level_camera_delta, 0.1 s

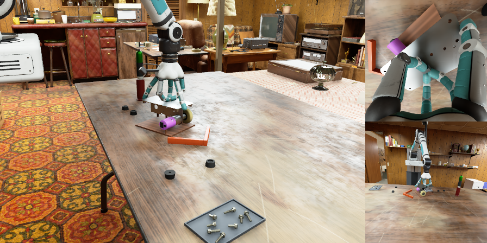R -50 342 1148, -2 100 0, 63 1 78, 6, tips 0 -11 133, 97 -31 142, 6 9 132, -5 9 132, -99 -32 141. Base. Camera 437, 0 35 94, 100 0 0

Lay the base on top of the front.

R501500500500500500494t500508494i494501503m494491492r505491492l499499500 B500500500
